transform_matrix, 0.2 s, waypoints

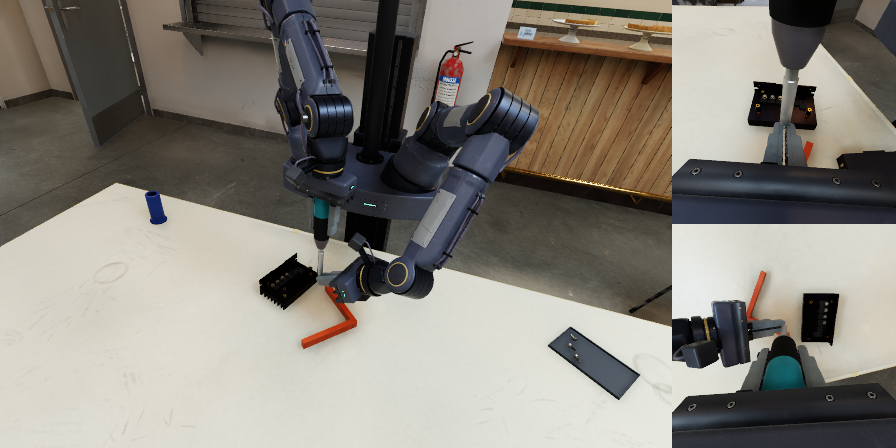R 460 23 987, 2 0 -100, -21 -98 0, 33. L 467 34 849, -25 -81 -53, -95 30 0, 3. Base. Camera 1037 223 1420, -78 -24 -57, -33 94 6
right matrix: 0.978 -0.210 0.023 0.460 -0.210 -0.978 0.000 0.023 0.022 -0.005 -1.000 0.987; gripper: 0.033
left matrix: -0.162 -0.954 -0.252 0.467 -0.502 0.300 -0.811 0.034 0.849 -0.004 -0.528 0.849; gripper: 0.003
base: 0.000 0.000 0.000

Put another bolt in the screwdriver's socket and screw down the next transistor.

right matrix: 0.979 -0.204 0.027 0.460 -0.204 -0.979 -0.002 0.022 0.026 -0.004 -1.000 0.988; gripper: 0.000
left matrix: -0.161 -0.954 -0.253 0.466 -0.503 0.300 -0.811 0.034 0.849 -0.003 -0.528 0.849; gripper: 0.011
base: 0.000 0.001 0.000
